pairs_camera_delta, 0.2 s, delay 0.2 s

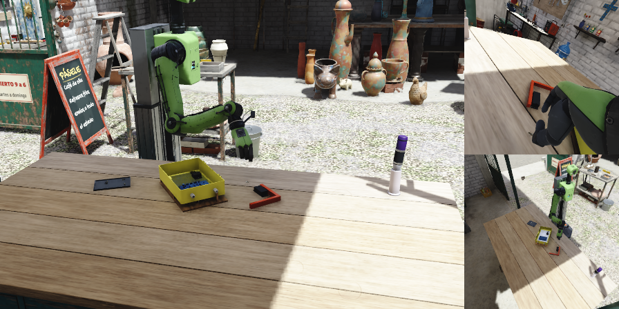R 69 26 1942, 15 92 36, 20 33 -92, 9, tips 17 30 107, 18 64 108, 6 43 74, -10 40 66. Base. Camera 1590, -3 -93 -37

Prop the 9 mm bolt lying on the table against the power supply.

position x=-19 y=+39 z=+29 rotation rx=+1.6 ry=+2.8 rz=-0.5 grip=-9 thumb thumb_x=+1 thumb_y=+9 thumb_z=-6 index index_x=+3 index_y=-15 index_z=-8 middle middle_x=+0 middle_y=+0 middle_z=-3 ring ring_x=+0 ring_y=+0 ring_z=-2 | base forward=+0 left=+0 turn_left=+0.0
